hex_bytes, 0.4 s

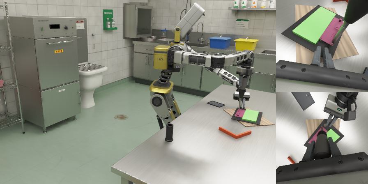R 750 474 1663, 0 100 0, 92 0 39, 38. L 786 656 1692, -15 60 -78, -98 0 19, 10. Base. Camera 1443, 1 31 95, 100 -2 0

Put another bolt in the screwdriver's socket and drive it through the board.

8027F7835800800800BFC800800800800800800E94800800800
